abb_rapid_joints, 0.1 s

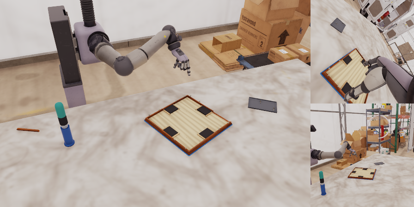R joints 128 84 69 111 -118 -107 85, 427 -412 203, -4 -1 -100, 38 -92 -1, 61, tips 12 -11 103, 13 89 104, 5 37 62, -9 33 55. Torso joints 661. Base. Camera -112 -1488 914, 27 74 -61, 94 -35 0
MoveAbsJ [128.0,83.6,69.3,111.3,-118.4,-106.7,84.7], vmax, fine, tool0;
g_MoveTo 60.9;
Set_thumb [12.4,-10.7,103.2];
Set_index [13.1,88.7,104.0];
Set_middle [5.2,36.9,62.1];
Set_ring [-8.8,33.4,54.9];
Set_torso [661.5];
Set_base [0.0,0.0,0.0];

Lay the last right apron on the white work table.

MoveAbsJ [128.0,83.7,69.3,111.4,-118.4,-106.9,85.0], vmax, fine, tool0;
g_MoveTo 60.7;
Set_thumb [12.4,-10.1,103.2];
Set_index [13.2,89.0,103.9];
Set_middle [5.2,36.9,62.0];
Set_ring [-8.8,33.7,54.7];
Set_base [-1.4,0.0,0.0];
